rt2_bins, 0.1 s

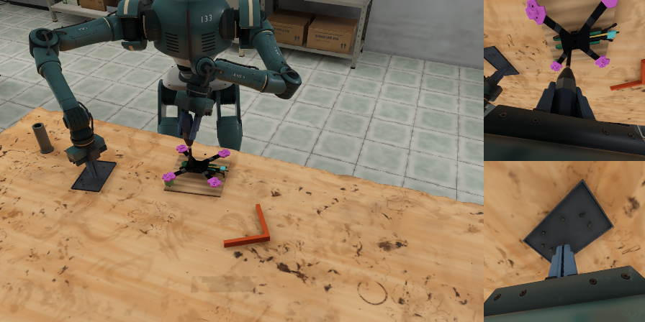R 505 -312 33, 3 3 -100, -77 64 0, 2. L 506 4 187, 38 -27 -88, 58 82 0, 34. Base. Camera 1518 139 905, -77 3 -63, 3 100 0

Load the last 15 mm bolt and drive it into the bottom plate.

0 130 137 131 134 118 152 255 124 122 127 139 119 128 255 128 128 128
